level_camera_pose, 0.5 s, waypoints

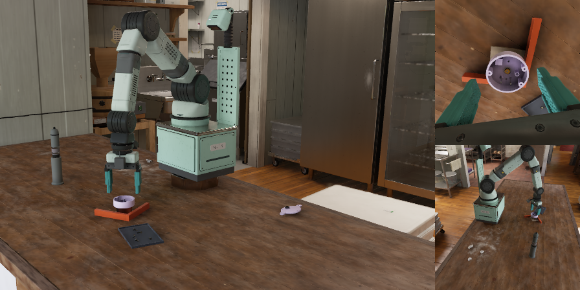R -300 508 1525, 0 100 -2, 100 -1 -7, 84. Camera 597, 0 23 97, 100 -1 0
R425627631500600498600499493084

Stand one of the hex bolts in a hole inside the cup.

R429614623500600499595500468024
